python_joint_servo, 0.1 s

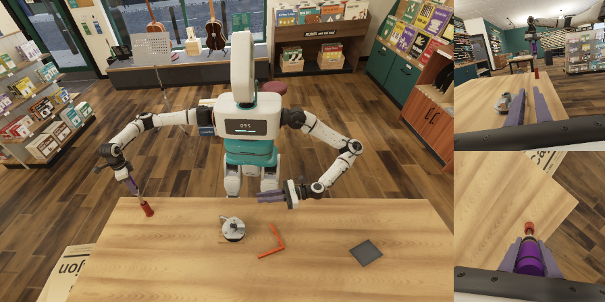R joints 103 74 -91 80 -88 102 59, 447 -524 232, 0 0 -100, -80 -59 0, 37. L joints 16 64 -39 115 146 -40 88, 394 89 187, 18 -98 -12, -98 -19 2, 19. Torso joints 340. Base. Camera 983 137 1038, -71 -21 -67, -19 98 -10
right.servo_j([1.805, 1.293, -1.594, 1.391, -1.544, 1.775, 1.037])
right.gripper.move(0.037)
left.servo_j([0.277, 1.115, -0.678, 1.999, 2.553, -0.701, 1.533])
left.gripper.move(0.019)
torso.move(0.340)
base.move(0.000, 0.000, 0.000)

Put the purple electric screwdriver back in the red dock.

right.servo_j([1.794, 1.296, -1.596, 1.403, -1.547, 1.761, 1.045])
right.gripper.move(0.027)
left.servo_j([0.276, 1.115, -0.677, 1.999, 2.553, -0.702, 1.532])
